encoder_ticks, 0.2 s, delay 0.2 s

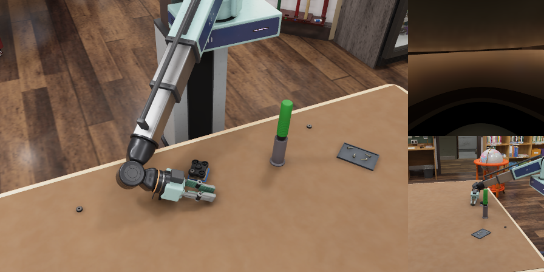R joints 45 65 133 134 60 -100 57, 595 -262 19, 33 87 -37, -93 36 1, 17. Torso joints 685. Base. Camera 1267 -573 879, -69 30 -66, 40 92 0
2555,2783,133,134,2734,910,2701,17,685,0,0,2048

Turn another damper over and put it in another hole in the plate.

2542,2803,125,127,2676,949,2718,11,685,0,0,2048
